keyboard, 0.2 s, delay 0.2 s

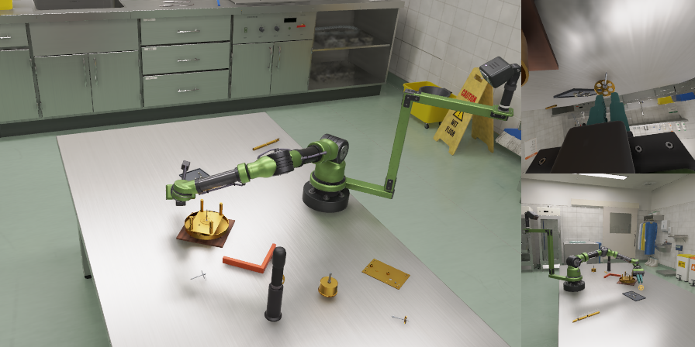R -216 1024 1624, -16 56 81, -98 -3 -18, 11. Camera 1079, 3 50 87, 100 -7 0

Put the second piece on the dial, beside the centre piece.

> f1
